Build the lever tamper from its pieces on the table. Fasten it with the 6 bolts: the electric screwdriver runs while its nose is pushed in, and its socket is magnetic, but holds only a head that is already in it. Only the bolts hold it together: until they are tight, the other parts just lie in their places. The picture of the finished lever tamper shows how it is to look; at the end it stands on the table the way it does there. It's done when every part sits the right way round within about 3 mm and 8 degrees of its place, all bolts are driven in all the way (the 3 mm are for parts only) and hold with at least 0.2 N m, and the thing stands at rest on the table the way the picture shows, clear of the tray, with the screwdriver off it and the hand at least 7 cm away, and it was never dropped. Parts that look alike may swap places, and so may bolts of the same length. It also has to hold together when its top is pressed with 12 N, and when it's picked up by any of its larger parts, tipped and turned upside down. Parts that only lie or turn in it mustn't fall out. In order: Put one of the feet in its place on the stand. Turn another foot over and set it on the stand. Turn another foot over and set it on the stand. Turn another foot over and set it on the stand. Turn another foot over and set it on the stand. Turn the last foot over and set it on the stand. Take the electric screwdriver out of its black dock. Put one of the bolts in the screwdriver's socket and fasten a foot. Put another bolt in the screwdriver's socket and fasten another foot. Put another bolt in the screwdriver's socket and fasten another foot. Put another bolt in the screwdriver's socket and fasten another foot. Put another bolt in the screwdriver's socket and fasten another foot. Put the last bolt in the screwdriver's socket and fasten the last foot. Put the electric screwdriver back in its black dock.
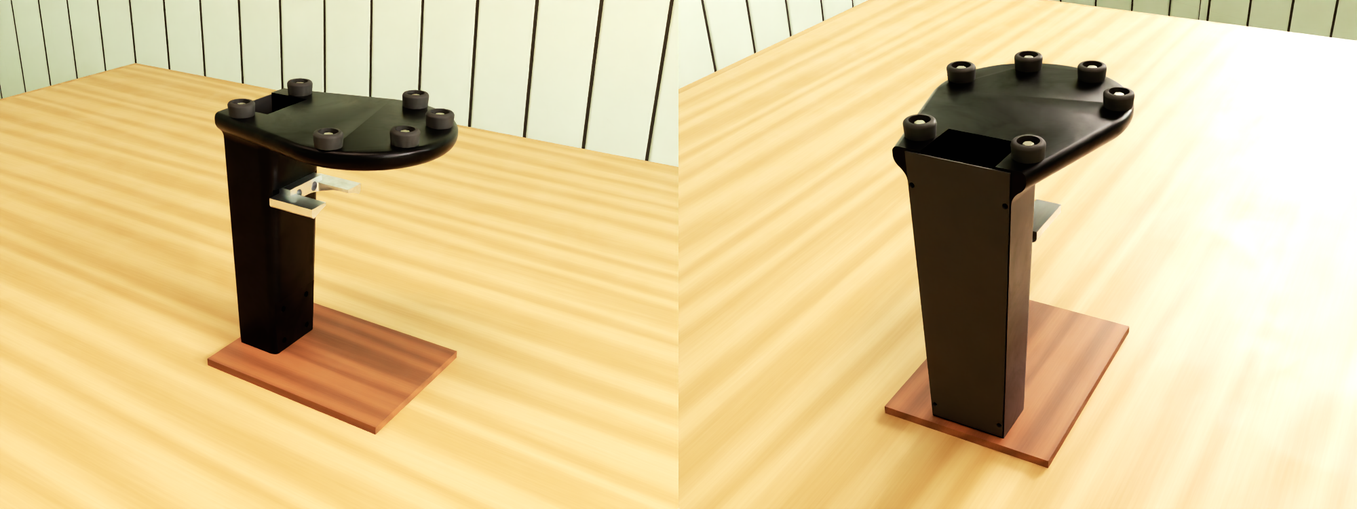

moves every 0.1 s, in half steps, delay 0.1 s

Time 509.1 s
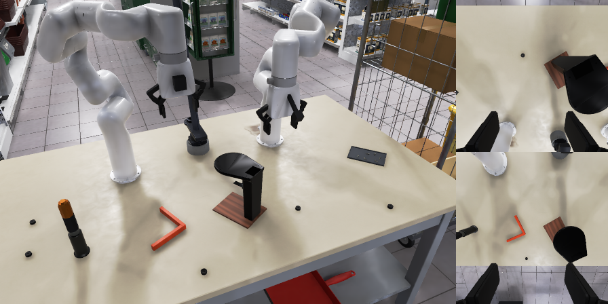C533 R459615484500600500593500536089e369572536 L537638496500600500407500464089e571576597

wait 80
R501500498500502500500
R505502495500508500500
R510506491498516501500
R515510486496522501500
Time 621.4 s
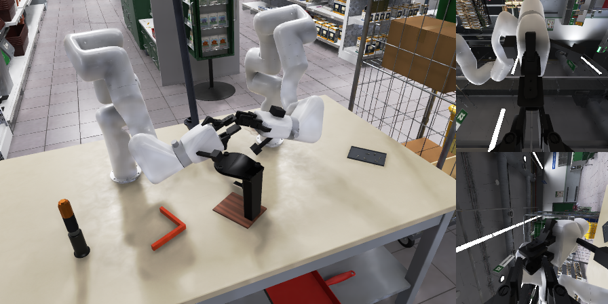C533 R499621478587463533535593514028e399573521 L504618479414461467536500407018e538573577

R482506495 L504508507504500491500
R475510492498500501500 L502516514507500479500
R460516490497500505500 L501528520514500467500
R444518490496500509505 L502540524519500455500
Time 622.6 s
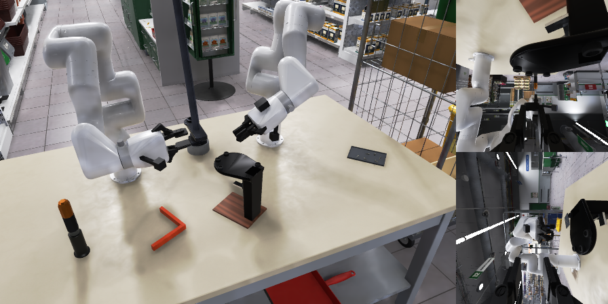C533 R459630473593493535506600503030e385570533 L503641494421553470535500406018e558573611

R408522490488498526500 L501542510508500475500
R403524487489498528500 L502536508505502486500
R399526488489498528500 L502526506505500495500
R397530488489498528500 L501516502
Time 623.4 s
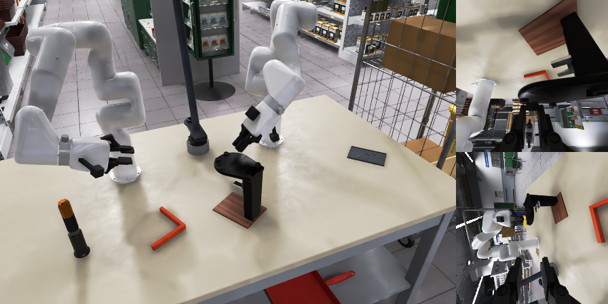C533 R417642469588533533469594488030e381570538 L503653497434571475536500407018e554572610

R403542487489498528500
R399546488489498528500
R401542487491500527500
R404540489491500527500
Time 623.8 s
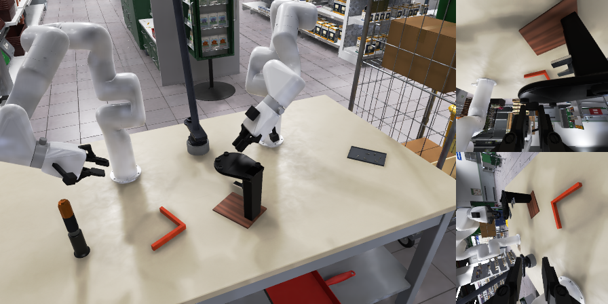C533 R395652467580552530451585481030e380570534 L503653497434571475536500407018e554572610

R403536487489500528500
R406536488491498527500
R406534490491498527500
R409534492490500525500
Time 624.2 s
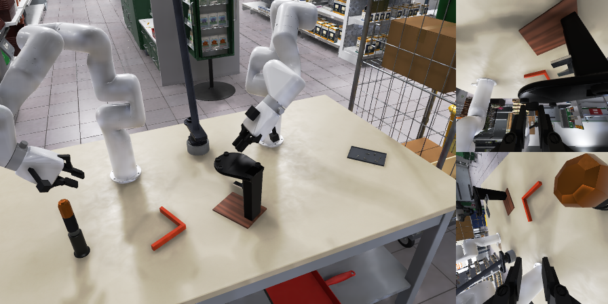C533 R374660464568569526436573475030e380570530 L503653497434571475536500407018e554572610

R405536493488500526500
R405538493491500527500
R401540494491500529500
R401538494489500528500
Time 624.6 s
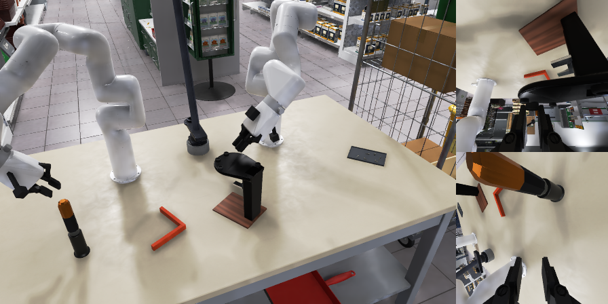C533 R354668463554582520423557471030e379571526 L503653497434571475536500407018e554572610

R403536495489500528500
R406536496489500528500
R405540493489498528500
R402540491489500528500
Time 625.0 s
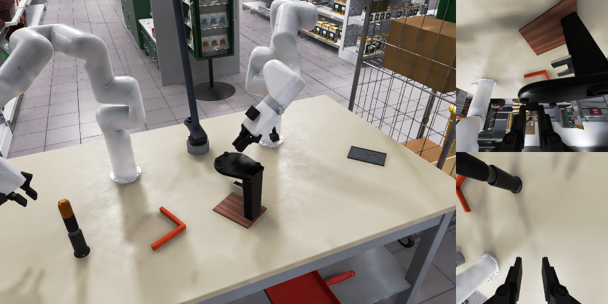C533 R333676462536592514414539467030e378572521 L503653497434571475536500407018e554572610

R408536488490500525500
R406530490490500525500
R410532487490500525500
R410536487488500526500
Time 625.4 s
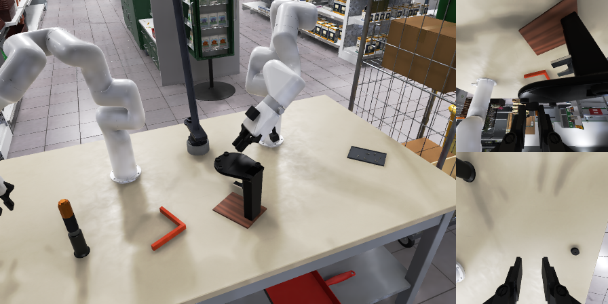C533 R312683460518598507409520464030e376575513 L503653497434571475536500407018e554572610

R423542490490500523500
R438544492493500519500
R463542493495500512500
R481538499
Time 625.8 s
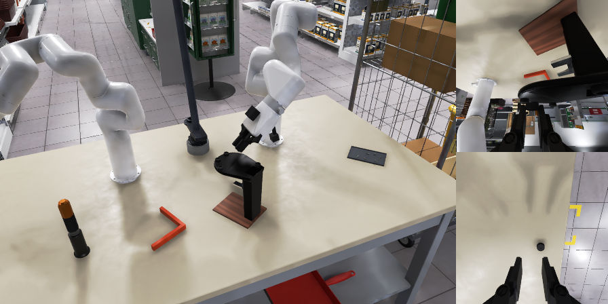C533 R295692458503600501407503464030e373579505 L503653497434571475536500407018e554572610

R496530499
R503522497
hold
R502504499
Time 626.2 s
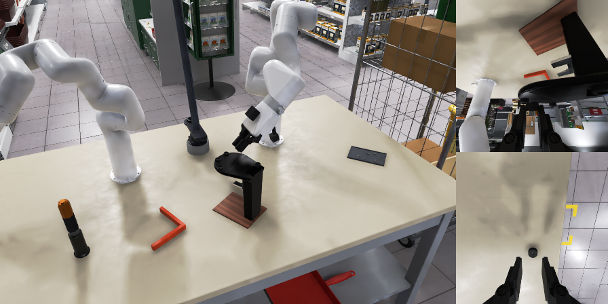C533 R292698458501600500407501464030e371582501 L503653497434571475536500407018e554572610

hold
hold
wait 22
R498504501 L502504499
R498512501 L502508501
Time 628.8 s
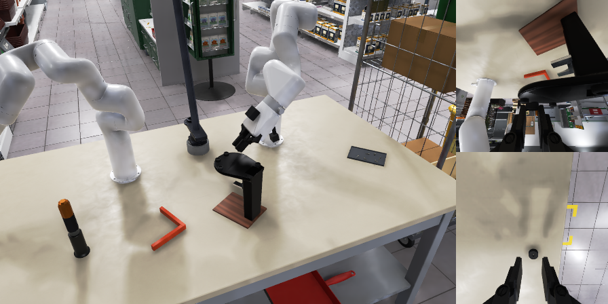C533 R292699458500600500407500464030e371582501 L503653497434571475536500407018e554572610

R496522501 L502512501
R496528501 L500514500
R497528503 L500514500
R499522498 L501510502
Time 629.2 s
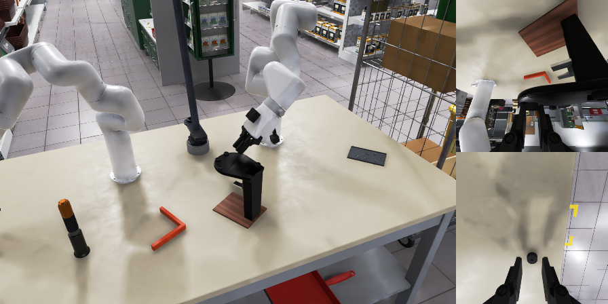C533 R292703458501600500407501464030e369584498 L503655497434571475536500407018e554572609

R499516498 L500506500
R498510501 L500506500
hold
hold
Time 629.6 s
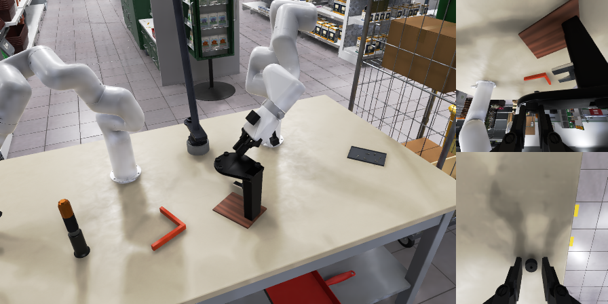C533 R291707458501600500407501464030e368586497 L503657497434571475536500407018e554571608

hold
R500500500501500502483 L498500501500500500515
L498500501500500500509
R500500500500500500500
L500500500
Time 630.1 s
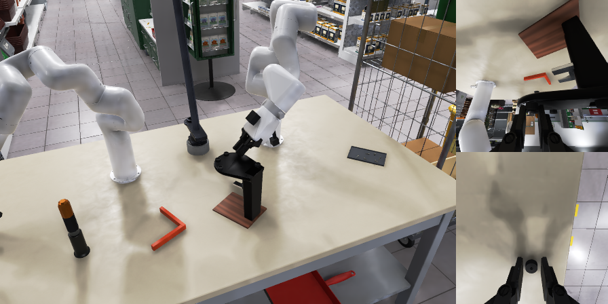C533 R291707458500600500407500464022e368586496 L503657497434571475536500407021e554571608

hold
R502500499
hold
hold
hold
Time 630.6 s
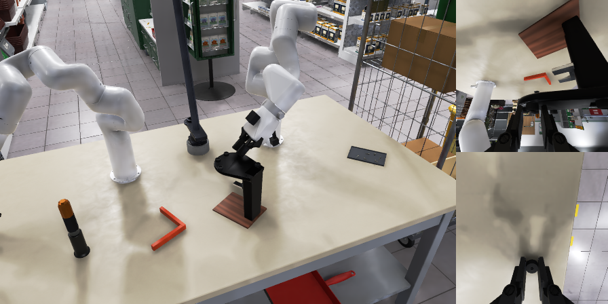C533 R292707458500600500407500464017e368586497 L503657497434571475536500407027e554571608

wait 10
R498498501 L500498500
R499494502e506500498 L500494500
R501486502 L499488498
R506476500 L499480498501500502500
R516464500501500496500 L501470496498500507500
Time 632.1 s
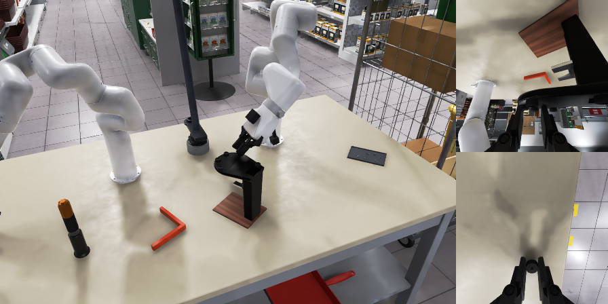C533 R292705458500600500407500464017e369585497 L503655497434571475536500407027e554572609

R534458501504500491500 L504458491493500514500
R553456504506500484500 L507452488490500525500
R573452503509500479500 L508446485487500537500
R582450505510500477500 L513442480482500548500
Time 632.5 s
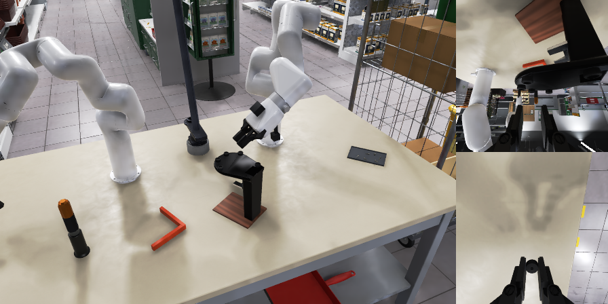C533 R300696459508600503407508464017e373580503 L504646495425559471536500407027e556572611

R586454504510498475500 L515434471478502558500
R585454508510500475500 L518434466477500562500
R591452508511500472500 L519432470477500562500
R596452509511500472500 L520434474476500558500
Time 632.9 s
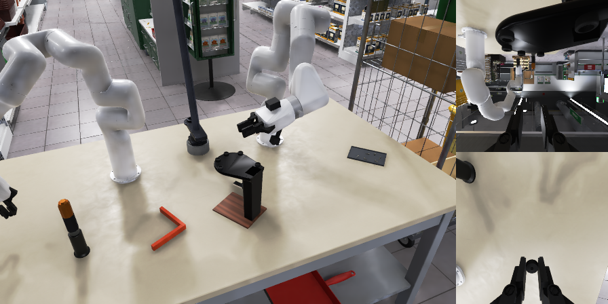C533 R319685460525596509410527465017e376575512 L507631489408517465536501407027e559572607

R598454511511500472500 L518438476478500558500
R598450511511500472500 L515446477481500553500
R602448510511500472500 L507458479483500544500
R602446508511500472500 L498470484487500535500
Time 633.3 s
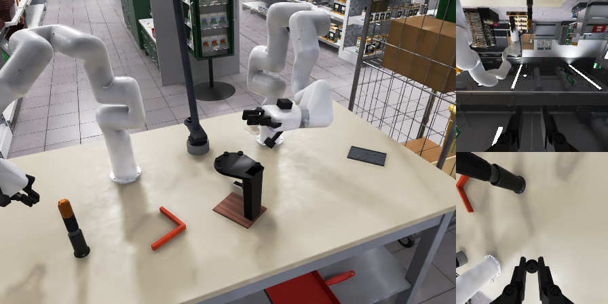C533 R343673463545588517418548469017e379572523 L511618483410473465536500407027e548571588

R602450508511500472500 L491484490490500523500
R597452507511498472500 L490494492493500514500
R595448507511500470500 L488502495e470506475
R597446507511500470500 L489506497
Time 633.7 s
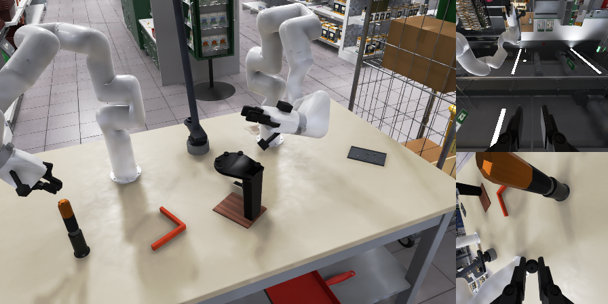C533 R361664464559577523428563472017e380571528 L509615482414461467536499407027e541572581

R591446508511500472500
R591448508511500472500
R588452505510500475500
R586456504510500475500
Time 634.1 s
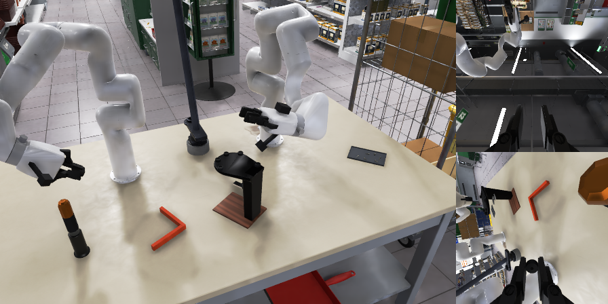C533 R381652466573562528442578478017e380570533 L509616481414461467536500407027e539572579

R590452505509500473500
R593452506509500473500
R588454509510500475500
R592454512511500472500
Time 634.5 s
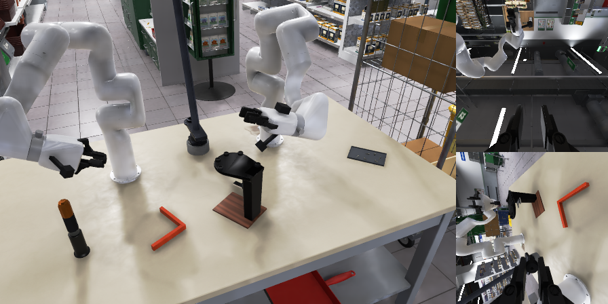C533 R404641468584543533460590484017e381570537 L509616481414461467536500407027e538572579

R592452510509502473500
R596450509509502473500
R593452506509502473500
R597458505509500473500
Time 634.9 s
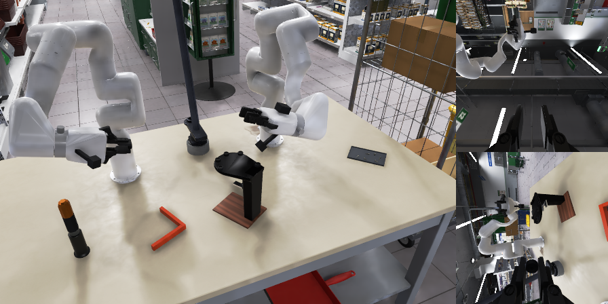C533 R421632470590526535476597491017e381570540 L509616481414461467536500407027e538572579

R603468507509500473500
R606480509512502474500
R604488509512504474500
R602492510509502473500
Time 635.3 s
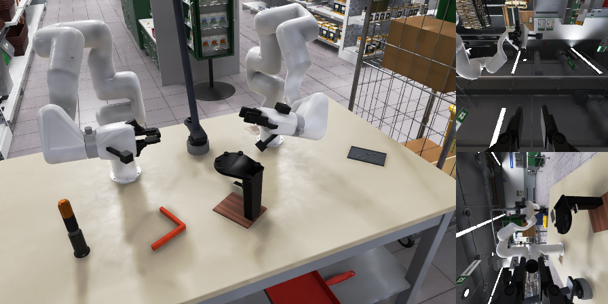C533 R444625472593506537495600498017e382570540 L508616481414461467536500407027e538572579

R601494506509502473500
R599496504512502474500
R602500503512502474500
R603502505510502475500
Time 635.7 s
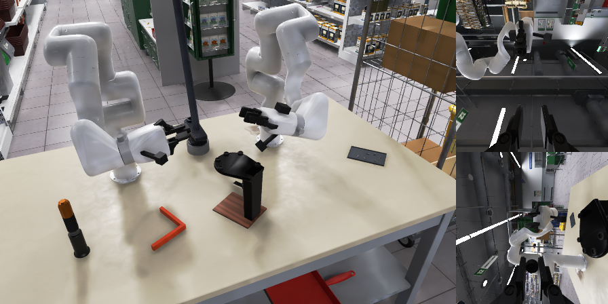C533 R466624473592485537514599506017e386570533 L509616481414461467536500407027e539572579

R595502507508502477500
R591498508509502479500
R583496509508504483500
R573494511505502488500
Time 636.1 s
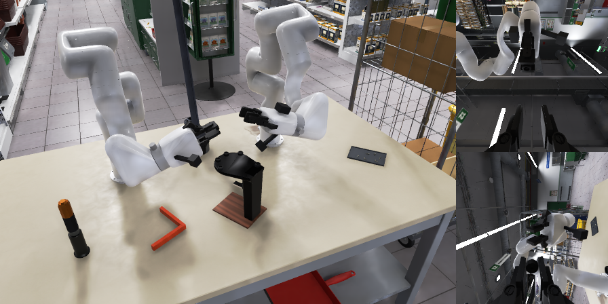C533 R486623475588467535531594512017e394572523 L508616481414461467536500407027e539572579

R557490512502502493500
R540488510501502498500
R525492508
R513496503
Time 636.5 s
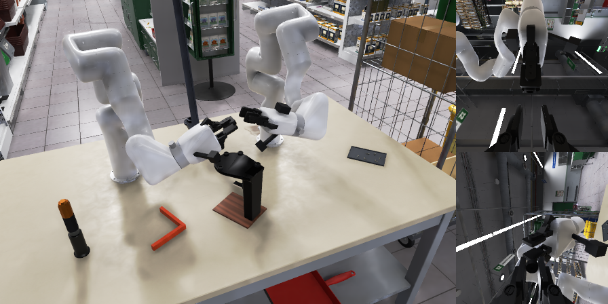C533 R497621478586462534535593514017e399573520 L509616481414461467536500407027e539572579

hold
R502500501
hold
hold
R500500500
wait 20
L498500501
L494502500
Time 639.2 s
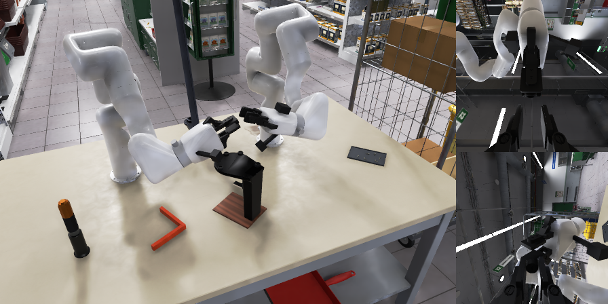C533 R498621478587463534535593513017e399573521 L509616481414461467536500407027e538572579

L489506499
L485508498
L485508498
L487506497
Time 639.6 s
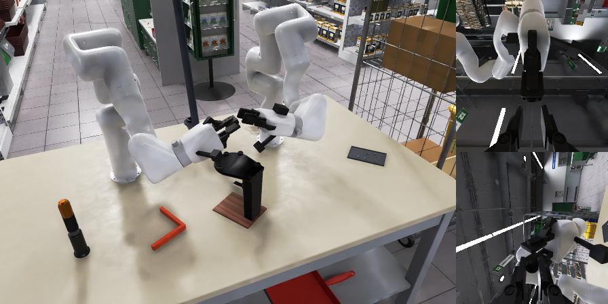C533 R498621478587463534535593513017e399573521 L507617481414461467536500407027e538572578

L493502498
hold
hold
L500500500500500500486
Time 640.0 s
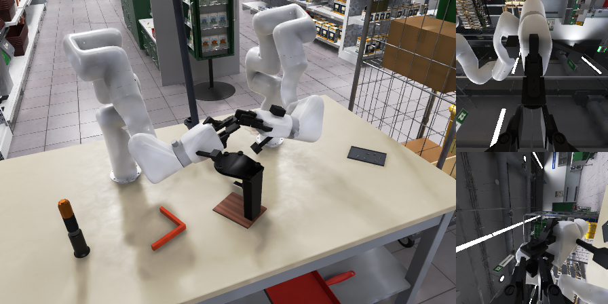C533 R498621478587463534535593513017e399573521 L505618481414461467536500407027e537572578

hold
hold
hold
hold
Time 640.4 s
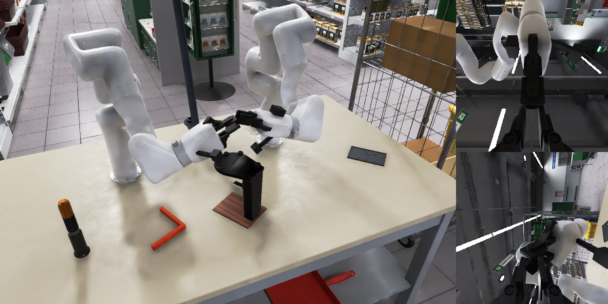C533 R498621478586463534535593513017e399573521 L505618481414461467536500407018e537572578

L500500500500500500494
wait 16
R500500500500500500515
R500500500500500500511
hold
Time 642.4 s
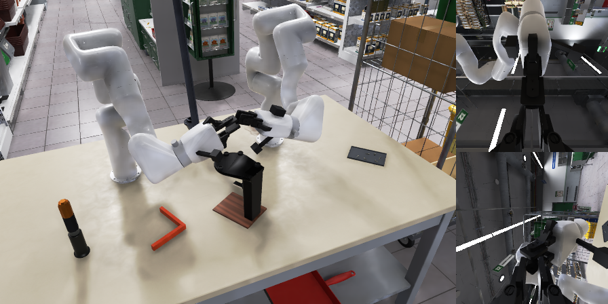C533 R498621478586463534535593513017e399573521 L505618481414461467536500407018e537572578

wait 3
R500500500
hold
R498500499
R493504498 L504502499501500498500
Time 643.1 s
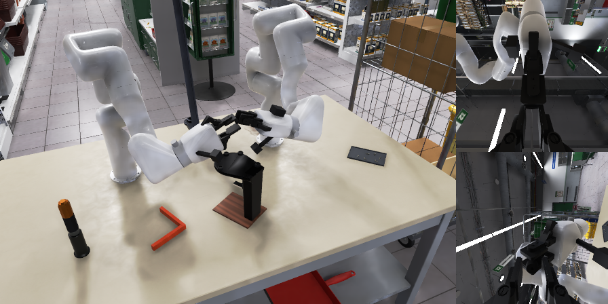C533 R498621478586463534535593513028e399573521 L505618481414461467536500407018e537572578

R486506495500502500500 L506506498504500493500
R475510492498504501500 L509512494506500484500
R460512488491510505500 L505522488511502470500
R445516482485518512500 L505534482516500458500
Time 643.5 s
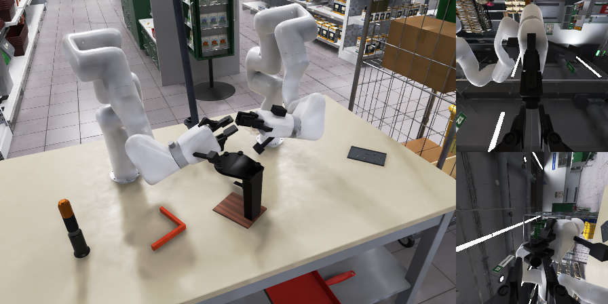C533 R494622477588464532534593511028e397572522 L506620480411470466536500407018e540572581

R436514478474528519520 L504544478519500449500
R422520473466538528500 L504554476523500440500
R408522467459546538500 L503554472524500435500
R403522464458546544500e421516646 L503552472523498438500
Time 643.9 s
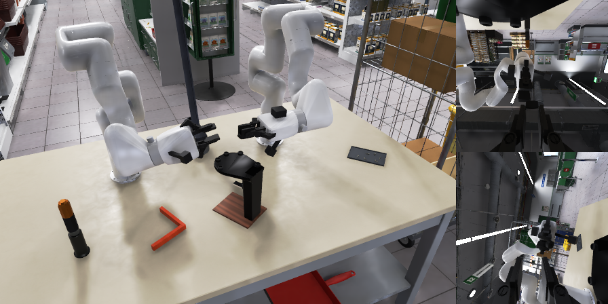C533 R481626472596481518522597488031e387570535 L506629476406504465535500406018e546571587

R401518463462544550500 L503552474521498440500
R396518462465544555500 L504554476523498440500
R401518463468540558500 L503552479520498445500
R403520464475536561500 L502546483515500457500
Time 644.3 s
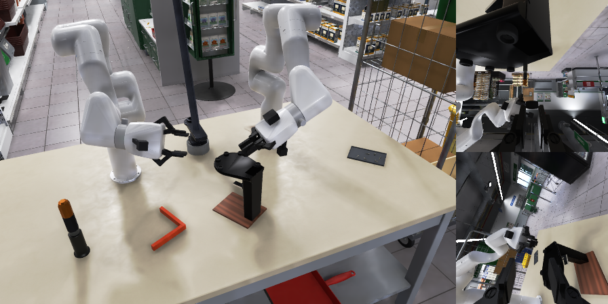C533 R460630464598516486480589460048e374576565 L508640470419550470535501406018e545570587

R405516463481532561500 L500544492511500470500
R408512465489528559500 L501536496506500484500
R408510467495524557500e562520537 L501526498502500493500
R401510465502522560500 L500518500501500498500
